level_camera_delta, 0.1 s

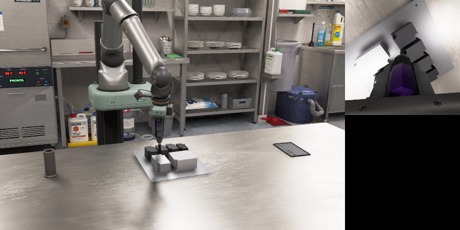R -39 453 1290, -1 98 18, 10 -18 98, 33. Base. Camera 595, 0 29 96, 100 -2 0

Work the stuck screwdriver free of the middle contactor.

R500508497502501501467 B500500500
